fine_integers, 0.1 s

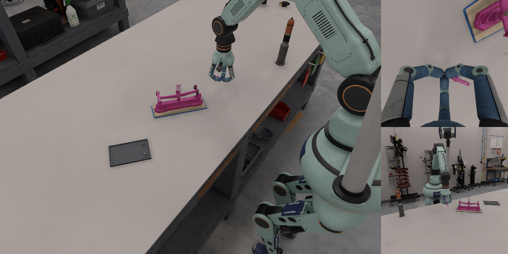R 482 -101 73, -4 1 -100, 99 -14 -4, 5, tips 0 -11 131, 9 5 131, -10 5 131. Base. Camera -11 782 836, 41 -55 -73, -80 -60 -1
48180,-10061,7305,-23491,-20331,435,535,0,-1079,13100,920,457,13102,-958,531,13126,0,0,0

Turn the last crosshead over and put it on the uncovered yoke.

47407,-5714,8456,-25485,-17536,778,0,0,-1087,13019,710,441,12983,-670,418,12931,-1,12,0
